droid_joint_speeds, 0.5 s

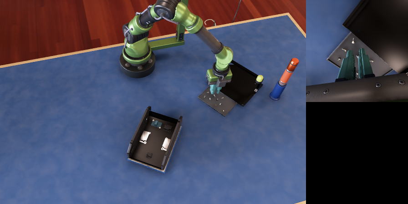R joints -20 34 35 112 -41 50 63, 259 291 32, 0 0 -100, 8 100 0, 13. Camera 962 -178 1086, -55 15 -82, 26 97 0

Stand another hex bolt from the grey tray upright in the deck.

[-0.03, 0.06, -0.04, 0.01, -0.03, -0.07, 0.06, 0.86]
